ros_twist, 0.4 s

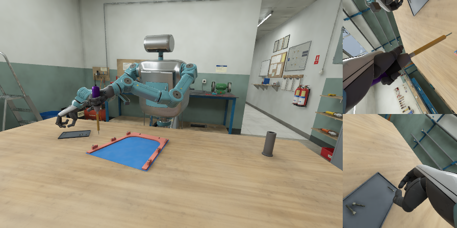R 657 -298 32, 7 6 -100, 76 -65 2, 0, tips 18 37 106, 19 58 108, 6 44 74. L 716 -10 209, 88 32 -35, -33 94 5, 0, tips 66 -95 79, 21 -30 75, 5 -27 62. Base. Camera 1187 598 353, -89 -40 -24, -42 91 4

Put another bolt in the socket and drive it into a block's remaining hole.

right_twist: {linear: {x: 0.000, y: 0.000, z: 0.000}, angular: {x: 0.00, y: 0.00, z: 0.00}}
right_gripper: {position: 0.000}
right_thumb: {thumb_x: 0.000, thumb_y: 0.000, thumb_z: 0.000}
right_index: {index_x: 0.000, index_y: 0.000, index_z: 0.000}
right_middle: {middle_x: 0.000, middle_y: 0.000, middle_z: 0.000}
left_twist: {linear: {x: 0.013, y: 0.010, z: -0.004}, angular: {x: 0.00, y: 0.00, z: 0.00}}
left_gripper: {position: 0.000}
left_thumb: {thumb_x: 0.000, thumb_y: 0.000, thumb_z: 0.000}
left_index: {index_x: 0.000, index_y: 0.000, index_z: 0.000}
left_middle: {middle_x: 0.000, middle_y: 0.000, middle_z: 0.000}
cmd_vel: {linear: {x: 0.000, y: 0.000}, angular: {z: 0.000}}
